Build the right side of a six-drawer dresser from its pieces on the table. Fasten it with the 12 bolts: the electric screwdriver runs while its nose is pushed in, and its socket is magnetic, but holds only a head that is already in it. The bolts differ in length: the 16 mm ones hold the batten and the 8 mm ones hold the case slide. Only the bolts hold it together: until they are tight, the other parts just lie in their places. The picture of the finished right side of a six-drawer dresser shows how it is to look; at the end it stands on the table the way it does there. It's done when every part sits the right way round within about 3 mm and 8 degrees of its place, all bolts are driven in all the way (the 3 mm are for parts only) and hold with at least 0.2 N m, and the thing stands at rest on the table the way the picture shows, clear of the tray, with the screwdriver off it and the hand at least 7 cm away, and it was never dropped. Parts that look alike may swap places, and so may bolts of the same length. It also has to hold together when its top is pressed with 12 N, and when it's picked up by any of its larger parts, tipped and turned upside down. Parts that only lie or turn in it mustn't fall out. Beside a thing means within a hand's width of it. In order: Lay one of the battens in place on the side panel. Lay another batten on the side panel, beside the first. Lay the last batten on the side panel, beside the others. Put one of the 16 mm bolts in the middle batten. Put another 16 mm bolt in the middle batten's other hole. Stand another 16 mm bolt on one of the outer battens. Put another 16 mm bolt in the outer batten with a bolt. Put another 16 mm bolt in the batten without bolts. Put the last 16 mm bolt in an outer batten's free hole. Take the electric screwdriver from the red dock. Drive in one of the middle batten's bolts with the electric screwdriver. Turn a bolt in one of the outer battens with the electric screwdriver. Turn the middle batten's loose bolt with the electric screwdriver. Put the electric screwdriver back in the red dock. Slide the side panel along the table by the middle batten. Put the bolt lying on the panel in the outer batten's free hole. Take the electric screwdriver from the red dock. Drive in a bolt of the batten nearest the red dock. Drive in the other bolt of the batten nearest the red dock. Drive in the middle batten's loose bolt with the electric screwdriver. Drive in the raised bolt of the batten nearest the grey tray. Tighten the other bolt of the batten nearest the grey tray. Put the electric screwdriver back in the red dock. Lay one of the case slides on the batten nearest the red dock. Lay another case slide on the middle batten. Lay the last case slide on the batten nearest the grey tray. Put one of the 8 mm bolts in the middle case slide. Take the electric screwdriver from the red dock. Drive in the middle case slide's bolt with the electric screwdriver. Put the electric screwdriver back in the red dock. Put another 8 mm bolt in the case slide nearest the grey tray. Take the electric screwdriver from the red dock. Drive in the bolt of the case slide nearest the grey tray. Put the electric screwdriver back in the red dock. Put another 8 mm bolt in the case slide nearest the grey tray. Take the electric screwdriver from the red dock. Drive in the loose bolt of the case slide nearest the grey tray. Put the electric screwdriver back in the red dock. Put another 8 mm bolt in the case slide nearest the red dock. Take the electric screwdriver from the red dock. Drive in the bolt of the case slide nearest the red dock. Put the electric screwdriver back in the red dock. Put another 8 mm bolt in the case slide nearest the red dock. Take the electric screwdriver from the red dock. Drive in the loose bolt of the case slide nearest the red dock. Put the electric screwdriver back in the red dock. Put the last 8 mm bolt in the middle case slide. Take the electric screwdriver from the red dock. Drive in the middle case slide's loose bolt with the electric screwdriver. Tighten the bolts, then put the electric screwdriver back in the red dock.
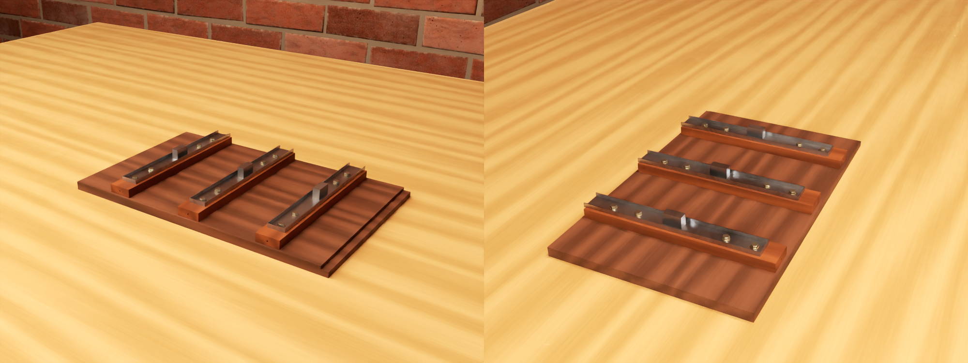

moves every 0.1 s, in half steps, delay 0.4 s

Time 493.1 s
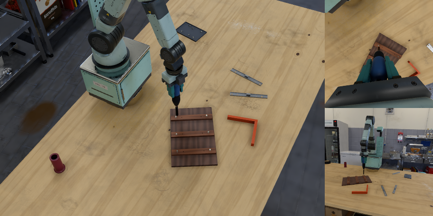C550 R495819537500600500577500564036e463688561

R500498500
hold
hold
hold
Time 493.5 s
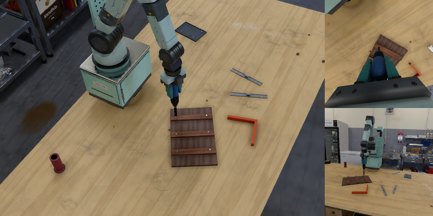C550 R493821538500600500577500564036e464689560

R500500500
R500504500
R500506500
R500506500
R500506500
R500506500
R500508500
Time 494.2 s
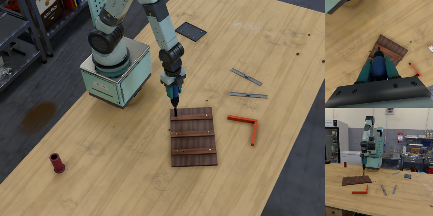C550 R493822538500600500577500564036e465689559

hold
hold
hold
hold
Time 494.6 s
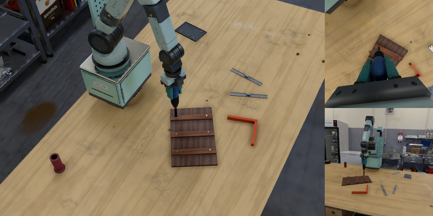C550 R494823538500600500577500564036e465690559

R498504501
R500506500
hold
hold
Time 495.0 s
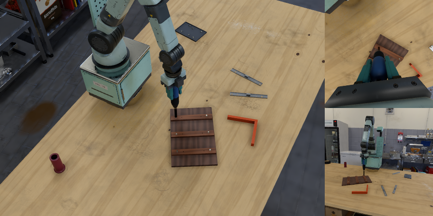C550 R494823538500600500577500564036e466690559

hold
hold
R498504501
hold
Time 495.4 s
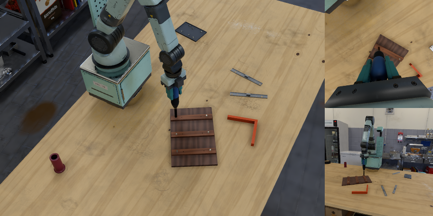C550 R494823538500600500577500564036e466690558

hold
hold
R500504500
hold
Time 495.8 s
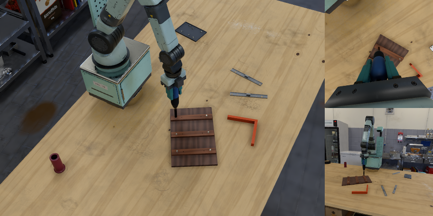C550 R494823538500600500577500564036e466690558

hold
R500506500
hold
hold
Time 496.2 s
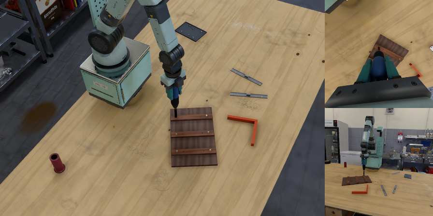C550 R494823538500600500577500564036e466690558

hold
hold
hold
R500506500
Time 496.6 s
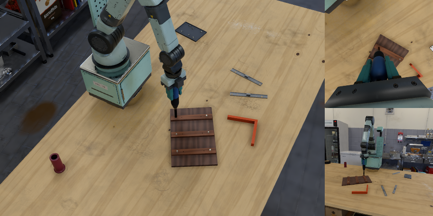C550 R494824538500600500577500564036e467691558

hold
hold
hold
hold
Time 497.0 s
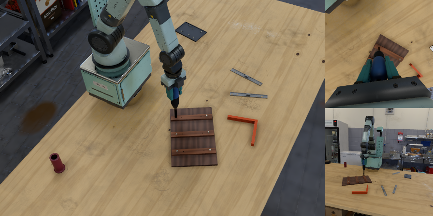C550 R494824538500600500577500564036e467691558

R501502502
hold
R502492499
hold
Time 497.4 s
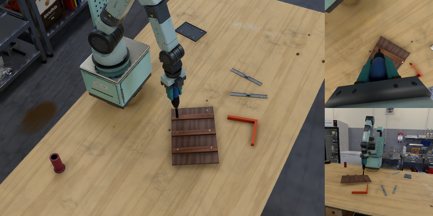C550 R495823538503600497576499565035e467690559

hold
R498496501
hold
R503500501499500503500
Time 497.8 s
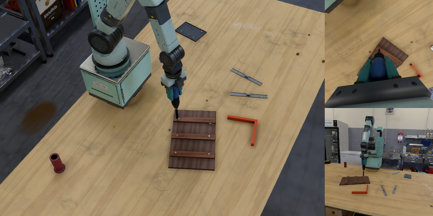C550 R494824538500600500577500564036e467691558

R507506501498500505500
R516506501497500512500
R525502502498500521500
R536500501499500527500
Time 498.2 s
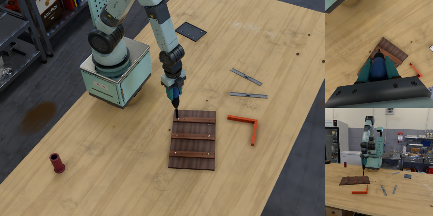C550 R494823538500600500577500564036e466690558

R540502501498500529500
R540504501498500529500
R536506501498500529500
R531506501498500525500
